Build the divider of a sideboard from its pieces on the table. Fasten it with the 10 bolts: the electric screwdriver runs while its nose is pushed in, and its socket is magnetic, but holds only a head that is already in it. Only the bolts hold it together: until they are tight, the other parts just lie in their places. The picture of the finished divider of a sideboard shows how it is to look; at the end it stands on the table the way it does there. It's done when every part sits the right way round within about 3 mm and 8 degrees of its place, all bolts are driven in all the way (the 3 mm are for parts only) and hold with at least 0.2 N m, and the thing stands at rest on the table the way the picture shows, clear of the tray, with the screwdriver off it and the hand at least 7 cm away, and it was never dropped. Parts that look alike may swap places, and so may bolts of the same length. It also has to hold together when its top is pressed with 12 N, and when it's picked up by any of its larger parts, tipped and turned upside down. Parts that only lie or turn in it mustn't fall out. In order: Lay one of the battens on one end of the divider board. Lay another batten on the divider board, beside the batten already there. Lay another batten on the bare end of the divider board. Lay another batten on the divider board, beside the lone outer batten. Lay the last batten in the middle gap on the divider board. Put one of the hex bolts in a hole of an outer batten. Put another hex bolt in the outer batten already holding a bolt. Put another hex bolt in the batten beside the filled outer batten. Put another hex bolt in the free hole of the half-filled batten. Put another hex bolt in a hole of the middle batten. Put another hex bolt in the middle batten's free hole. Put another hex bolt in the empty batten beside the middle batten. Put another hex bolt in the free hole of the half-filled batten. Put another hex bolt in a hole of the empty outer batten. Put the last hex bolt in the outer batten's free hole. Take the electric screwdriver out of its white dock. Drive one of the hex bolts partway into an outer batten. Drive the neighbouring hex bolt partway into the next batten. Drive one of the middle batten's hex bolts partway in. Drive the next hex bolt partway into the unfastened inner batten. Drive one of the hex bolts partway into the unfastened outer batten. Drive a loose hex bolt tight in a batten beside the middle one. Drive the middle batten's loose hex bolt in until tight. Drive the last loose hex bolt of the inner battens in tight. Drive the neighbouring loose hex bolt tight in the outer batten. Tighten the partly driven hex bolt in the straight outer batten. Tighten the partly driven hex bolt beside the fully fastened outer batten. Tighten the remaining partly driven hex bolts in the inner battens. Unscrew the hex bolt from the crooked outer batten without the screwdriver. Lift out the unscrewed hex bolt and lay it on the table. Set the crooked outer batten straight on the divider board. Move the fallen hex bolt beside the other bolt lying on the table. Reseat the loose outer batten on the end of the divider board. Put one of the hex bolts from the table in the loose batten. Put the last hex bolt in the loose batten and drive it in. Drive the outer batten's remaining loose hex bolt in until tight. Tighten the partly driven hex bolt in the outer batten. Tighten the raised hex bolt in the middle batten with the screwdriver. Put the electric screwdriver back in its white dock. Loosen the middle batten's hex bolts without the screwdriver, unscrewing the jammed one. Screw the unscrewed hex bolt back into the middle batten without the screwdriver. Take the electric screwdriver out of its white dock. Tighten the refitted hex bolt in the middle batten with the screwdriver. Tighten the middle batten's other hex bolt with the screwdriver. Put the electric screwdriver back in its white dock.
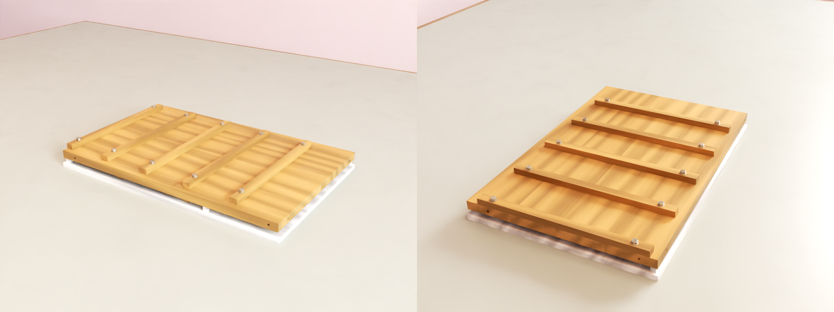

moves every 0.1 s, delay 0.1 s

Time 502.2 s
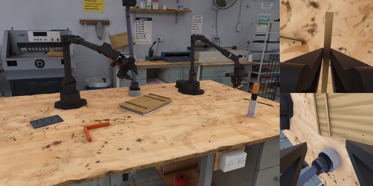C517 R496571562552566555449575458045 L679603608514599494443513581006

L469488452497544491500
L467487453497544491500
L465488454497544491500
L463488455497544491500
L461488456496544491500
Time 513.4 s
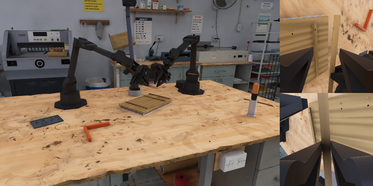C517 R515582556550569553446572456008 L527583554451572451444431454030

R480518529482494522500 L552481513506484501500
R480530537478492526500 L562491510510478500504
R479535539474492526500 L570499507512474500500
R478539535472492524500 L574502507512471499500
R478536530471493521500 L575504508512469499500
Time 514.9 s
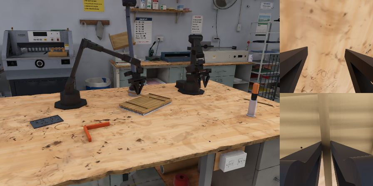C517 R499605575498600506430503428008 L611592568517594471549467419047

L572504512507458493500
L573504512507457492500
L573505513507457491504
L573505514506457490500
L573505514506458489500
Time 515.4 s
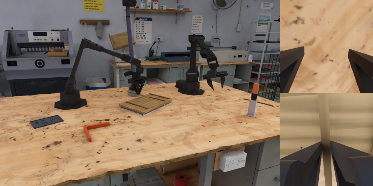C517 R499605575498600506430503428008 L637595573535594496582467453051

L572505515505458488500
L572504516505459487504
L572505516505459486500
L572504517504460485500
L572504517504460483500
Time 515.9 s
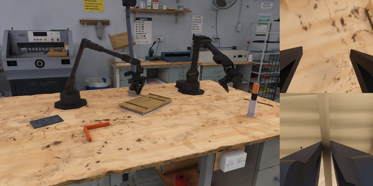C517 R499605575498600506430503428008 L665599581543586528589455503055

L569503517503462482504
L565503516503465481500
L556502514502471483500
L540499509501481487500
L525497504500489492500
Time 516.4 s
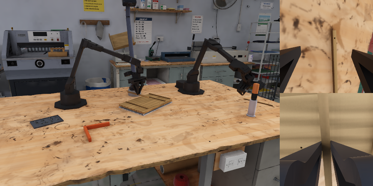C517 R499605575498600506430503428008 L691603588540574554563435542059

L513495500
L507495498499498497500
hold
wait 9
R503496498
R506496495500500499500
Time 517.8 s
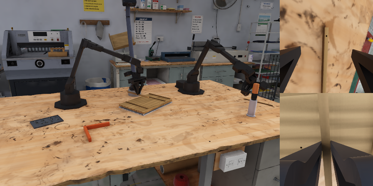C517 R499605575497600506430503428008 L693603589540572556560433544059

R512497487500500498500
R519498476501500497500
R524501468
R525503464
R522506469
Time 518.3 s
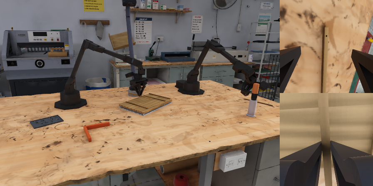C517 R502607570498600507431503428008 L693603589540572556560433544059

R515510480
R510510490
R507506496
R506501499
R505498499
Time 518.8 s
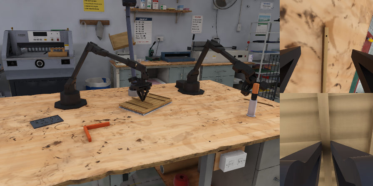C517 R507613562497600507430503428008 L693603589540572556560433544059

hold
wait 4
R503496499
R503497499
R503499499
R503500499
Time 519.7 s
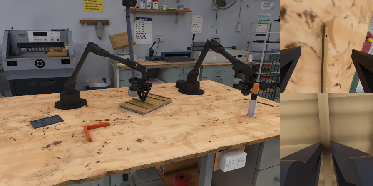C517 R507613562498600507431504428008 L693603589540572556560433544059

R502501499
R502501499
R502501499
R500502499500500500500
R499503499
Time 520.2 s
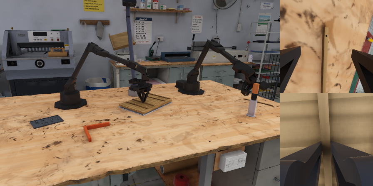C517 R508615562498600507431504428008 L693603589540572556560433544059

R498504499500500501500
R498505499
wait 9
R499502499
R501499499500500500500
R501497499500500499514
hold
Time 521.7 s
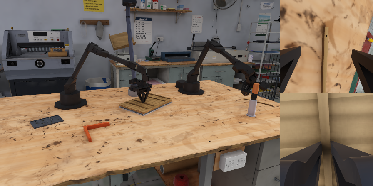C517 R508615562498600507431504428008 L693603589540572556560433544059

hold
R502496499
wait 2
R503490499500500498500
R505478498499500496500
R503465502501500496513
R497451508503500498500
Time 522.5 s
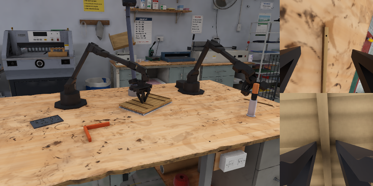C517 R507615562497600507431503428022 L693603589540572556560433544059

R487439518507499501531
R474435529510499505500
R470440532511498507520
R475448529509498505500
R484460520506498502500
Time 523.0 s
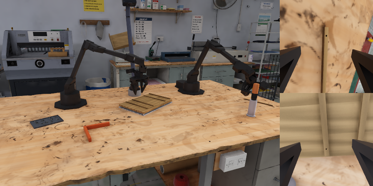C517 R498599570487598517431504428062 L693603589540572556560433544059

R494470511
hold
hold
R503482502
hold
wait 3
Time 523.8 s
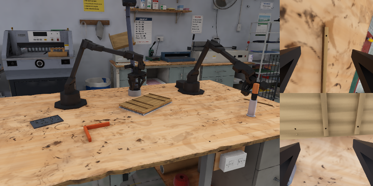C517 R495595573483596521432503427062 L693603589540572556560433544059

hold
hold
hold
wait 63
L503494499499500498503
L505496498497500500500
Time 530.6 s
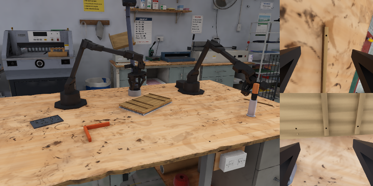C517 R495594573483596521432504427062 L693603589540572556560433544059

L508498497495499503488
L517503497488499511500
L526508496480498518476
L534513496473499522500
L538516496468499523484
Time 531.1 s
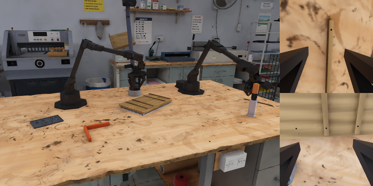C517 R495594573483596521432504427062 L697606588529583547569448550037

L537517494467500520500
L534517492469501516497
L525518492476501510500
L515520493484501505500
L507518494491500502500
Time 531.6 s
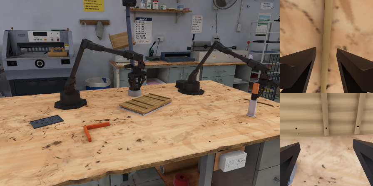C517 R495594573483596521432504427062 L710615588505599512578489561024

L503514494
L501509497
L501505498
hold
L501499499499500499476
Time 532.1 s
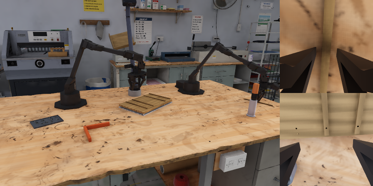C517 R495594573483596521432504427062 L710621587503600507579493561024

hold
L502497499
hold
hold
hold
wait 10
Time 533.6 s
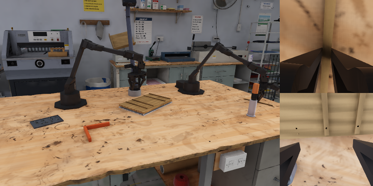C517 R495594573483596521432504427062 L710621587503600507579493561008

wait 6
R501486499 L503490498498500498500
R500486495501501497500 L505479497498500496500
R497486483501505497500 L506467496497500496500
R492487467501509498500 L505455496
R487487451502514499500 L501445494497501496500
R483487441502517499504 L495443493498503496500
R478488437503519499500 L480452491499508498500
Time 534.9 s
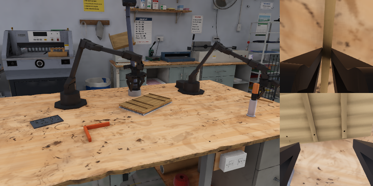C517 R493594563484596524425504434063 L710614587503600507579493561008

R474488438503520499500 L461464488501516501500
R471488440503520499497 L445476486502522504500
R468489442502520498500 L434483484503526505500
R464489444502520498500 L431486484503528505500
R461488446502520498500 L430487484502529504500
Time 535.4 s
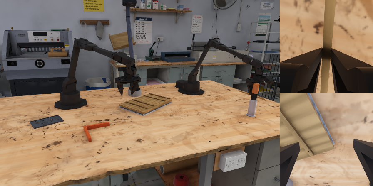C517 R482594539489594532410504457063 L692607583499599511592496540008

R459489448502520498500 L431488486502530504500
R457489450502521498500 L431489487502531504500
R453489453502521498500 L431490487501532504500
R450489456502522498500 L431490488501533503500
R448490460503522498500 L432491488501534503500
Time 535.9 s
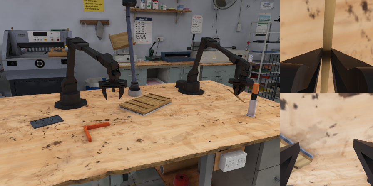C517 R465594518498592539401504485063 L664607577497598518600504497008

R445490463503522498500 L432491488500535503500
R443491467503522498500 L432491487500536503500
R441491469502523498500 L432491488500536503500
R439492474502523498500 L431491488499536502500
R438492478502524497500 L431491489499537502500
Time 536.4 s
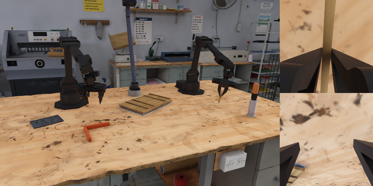C517 R442595503511590543402504517063 L636607572501597522586511450008

R437492483502524497500 L431493488499537503500
R436492487502525497500 L431496485499538503500
R436492492502525497500 L431497485499537503500
R436493496501526497503 L430497485498536503500
R435493501501526497500 L429496486498536503500
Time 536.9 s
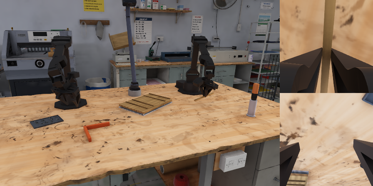C517 R417595497528587541413504550063 L609607568508597521548515414008

R435493505501527497500 L428495487498536503500
R437494509501527497500 L427495488497535504500
R442494512501526497500 L427495490497534504500
R454494513500521498500 L427494491496533504500
R470494510499514498500 L426494490496532504500
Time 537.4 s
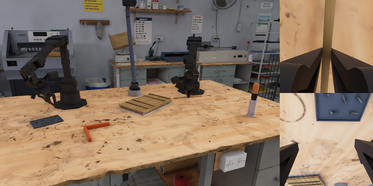C517 R391595499544584531438504578066 L580607565513598514500515401008

R485494506499507499500 L425494490495531505500
R494494503 L425494491495530505500
L426493492495529505500
L425493492494528506500
L427493493494527506500
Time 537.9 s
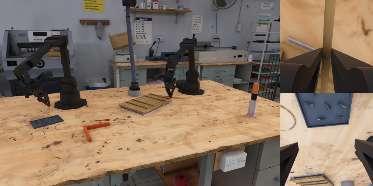C517 R385595501548583528445503584066 L551606562511599505458509410008

L430493494494524506500
L443493495495519505500
L460493496496513504500
L477493496497507503500
hold
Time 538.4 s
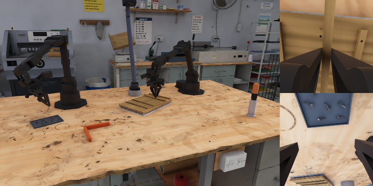C517 R385595501548583528445503584066 L529606561506600497433502426008

L494493496
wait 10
R500494500
L495490500498500502500
L493486503497500503500
L487487512497500504500
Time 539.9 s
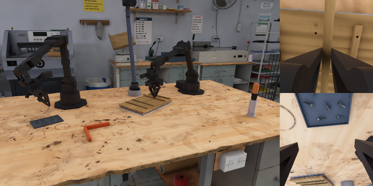C517 R385595501548583528445503584066 L528606560505600496433501426008

L480490522
L475492530
L472494533
L477501527498502503500
L486509517499501502500
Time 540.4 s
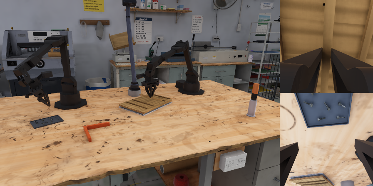C517 R385595501548583528445503584066 L521609570505600496433500426008

L493510507
L498509501
L498506500500500501500
hold
hold
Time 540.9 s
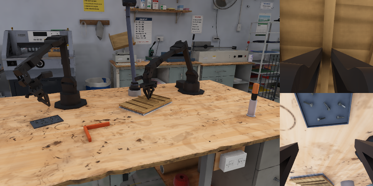C517 R385595501548583528445503584066 L519613573504600496432500427008

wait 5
L498498499
L498499499499501501500
L499500498
L499501498499501500500
L500501498
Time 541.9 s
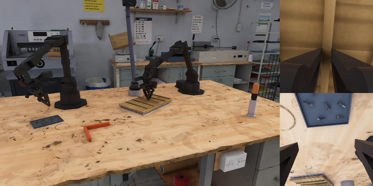C517 R385595501548583528445503584066 L518614573504600496432500427008

L500501499
L500502500500500500500
L501503501
L501504501501500500500
L501503501
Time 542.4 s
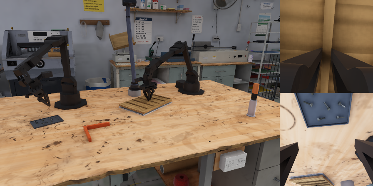C517 R385595501548583528445503584066 L519616573505600496432501427008

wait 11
L501502501
L499499500500500500500
L499497499500500501514
hold
L498496498499500501500
hold
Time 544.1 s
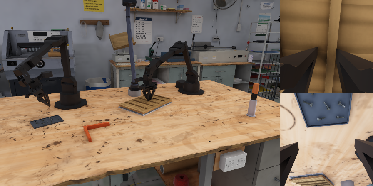C517 R385595501548583528445503584066 L519616574506600497431502427022

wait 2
L497492497498500502500
L495481495497499503504
L496467492495499504513
L503453487493500502500
L513440479490500499520
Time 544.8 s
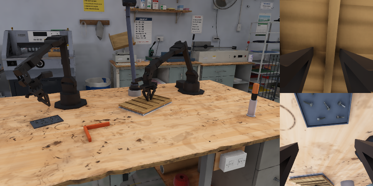C517 R385595501548583528445503584066 L519615573506600497432502427035

L525431470487499494500
L532433466486498492518
L529441469487498493500
L521453477489498496500
hold
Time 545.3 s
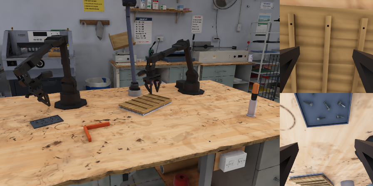C517 R385595501548583528445503584066 L528598565516598485432500426062

L503474493
L500478496496500502500
hold
hold
hold
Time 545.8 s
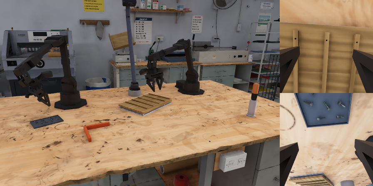C517 R385595501548583528445503584066 L531594562520596482433500426062

L498482497
hold
hold
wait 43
L500485498497498504500
L504486498498495505500
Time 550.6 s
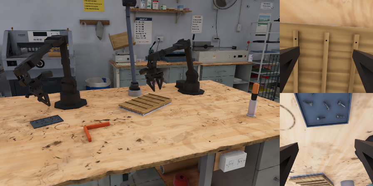C517 R385595501548583528445503584066 L531594562520596482433500426062

L513486497500488508500
L524486496502479511500
L534485494503471513500
L539486494503466514500
L540487495504463515500
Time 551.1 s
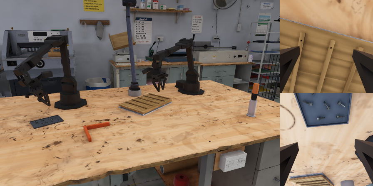C517 R385595501548583528445503584066 L539594561515598490453499412062

L540487496504462515500
L540487496504461515500
L540488496504460514500
L539488496505459514500
L538489496505459514500
